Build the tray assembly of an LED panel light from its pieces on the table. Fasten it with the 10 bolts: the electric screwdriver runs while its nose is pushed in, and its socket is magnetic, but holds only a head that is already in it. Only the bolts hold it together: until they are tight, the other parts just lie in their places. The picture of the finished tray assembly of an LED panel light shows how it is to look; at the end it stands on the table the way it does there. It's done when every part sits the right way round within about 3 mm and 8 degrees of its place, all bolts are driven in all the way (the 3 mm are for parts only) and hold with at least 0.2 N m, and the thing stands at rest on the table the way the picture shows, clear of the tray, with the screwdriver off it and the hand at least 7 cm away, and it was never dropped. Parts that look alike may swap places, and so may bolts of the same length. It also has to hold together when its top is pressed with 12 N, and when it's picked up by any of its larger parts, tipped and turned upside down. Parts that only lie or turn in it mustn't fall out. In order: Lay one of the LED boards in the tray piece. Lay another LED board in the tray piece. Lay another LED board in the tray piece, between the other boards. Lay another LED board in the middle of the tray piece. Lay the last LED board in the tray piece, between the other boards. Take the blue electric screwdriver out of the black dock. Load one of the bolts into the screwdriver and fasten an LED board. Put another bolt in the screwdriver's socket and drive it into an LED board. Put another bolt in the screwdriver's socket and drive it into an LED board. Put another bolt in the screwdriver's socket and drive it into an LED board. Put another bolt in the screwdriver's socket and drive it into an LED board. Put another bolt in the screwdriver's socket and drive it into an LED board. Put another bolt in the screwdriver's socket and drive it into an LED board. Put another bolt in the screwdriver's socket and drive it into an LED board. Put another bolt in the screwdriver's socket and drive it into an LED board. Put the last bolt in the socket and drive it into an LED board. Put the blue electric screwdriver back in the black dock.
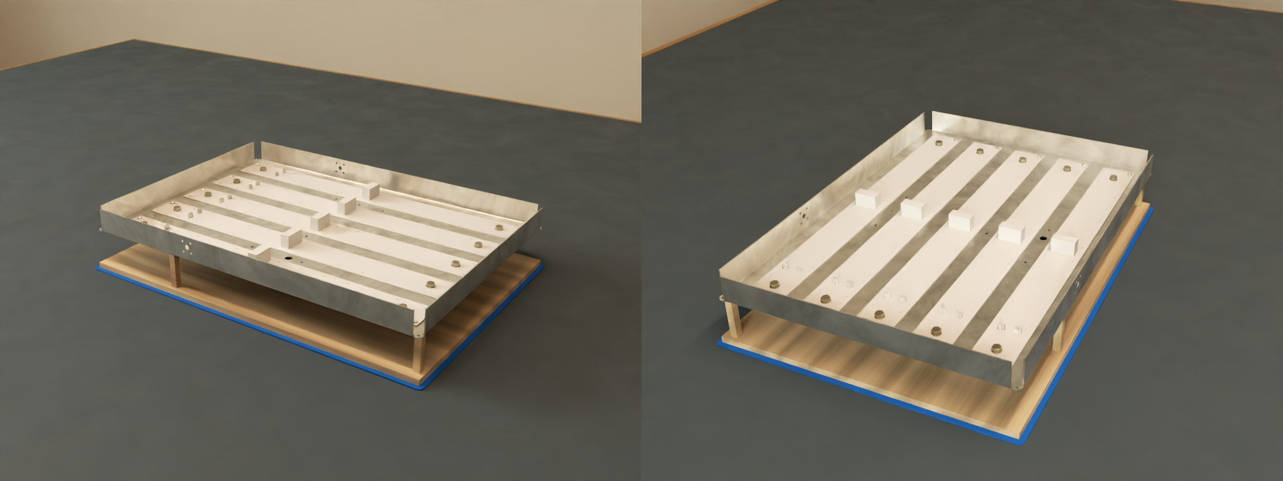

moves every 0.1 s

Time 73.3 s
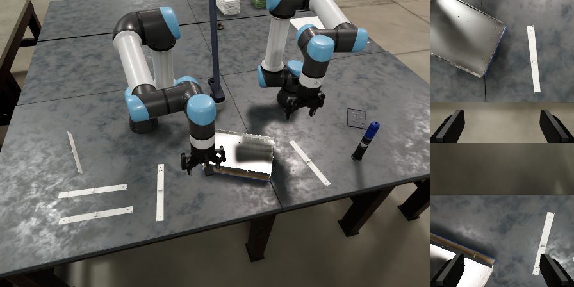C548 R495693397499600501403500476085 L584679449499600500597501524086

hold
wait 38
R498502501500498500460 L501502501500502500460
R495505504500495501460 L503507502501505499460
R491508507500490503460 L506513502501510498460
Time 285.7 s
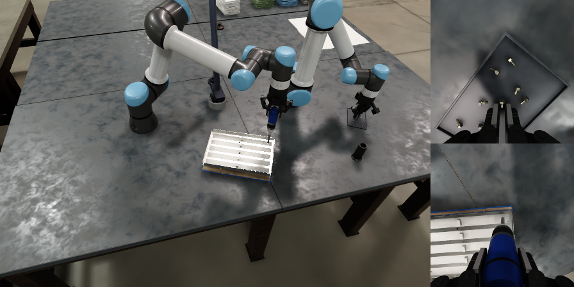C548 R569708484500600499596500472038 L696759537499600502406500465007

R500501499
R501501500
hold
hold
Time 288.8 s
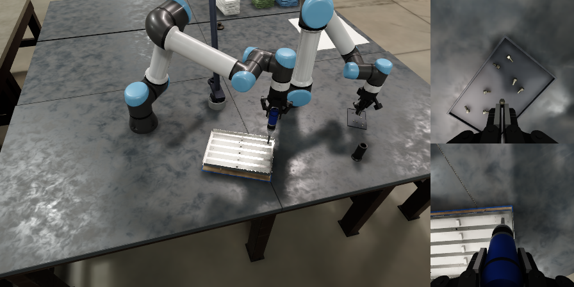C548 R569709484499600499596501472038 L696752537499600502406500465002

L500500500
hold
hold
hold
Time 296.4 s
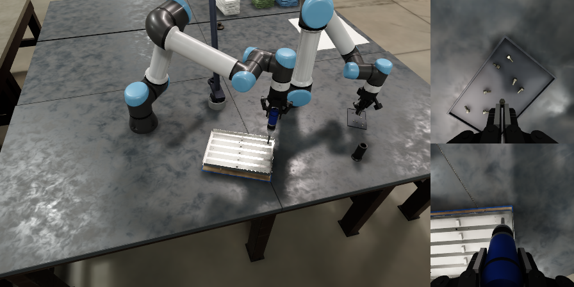C548 R569709484499600499596500472038 L696752537499600502406500465002

R500505500
hold
hold
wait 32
R500503500 L500498500
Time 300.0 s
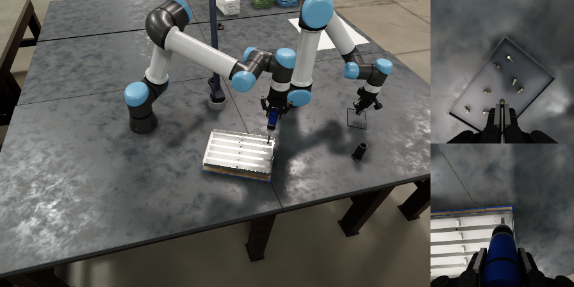C548 R569709484499600499596501472038 L696752537499600502406500465002

R500498500 L500491500
R500491499 L500482499500501500500
R500482499 L498472497500502501500
R501471499 L492467493501506504500
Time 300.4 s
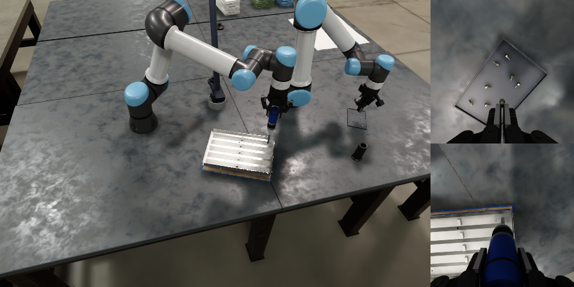C548 R569707483499600499596501472038 L696746537499600502406500466002

R504463498500503500500 L481470483501513508500
R508465495500507500500 L471479474501519512500
R515475489500514500500 L466491470501522515500
R522488482500520500500 L465502469500523516500
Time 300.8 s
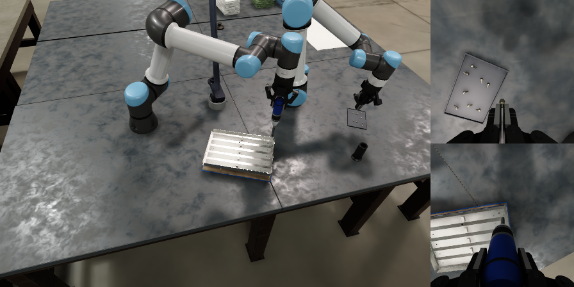C548 R573692481499600499592500461038 L685735527486599507401486491002

R526494476501524500500 L464507468498523517500
R527495474500526500500 L463507467496523517500
R528496475500527500500 L463507467495523518500
R530496476500527500500 L464506467494522518500
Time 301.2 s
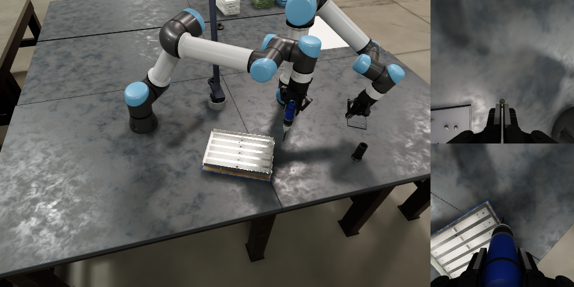C548 R583691472498600499574501433038 L671737515468594511408466522002

R529496475500526499500 L465506468493521518500
R527497475500525499500 L465507468492521518500
R524497478500523500500 L464508468491520518500
R520500481500519500500 L463507468490519518500
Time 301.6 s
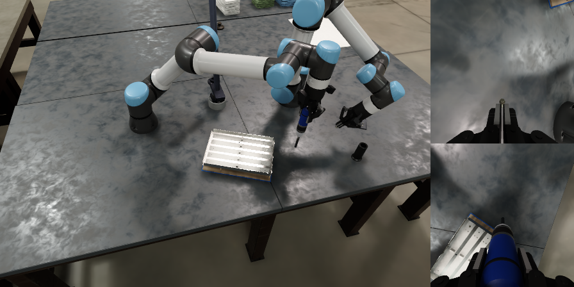C548 R595689461498600500543501410038 L655740501450585516431449552002

R515506486500514500500 L463506468488519519500
R509510492500509500500 L465505469487518519500
R505510496 L463505468487517520500
R502507498500501499500 L463505468487516520500
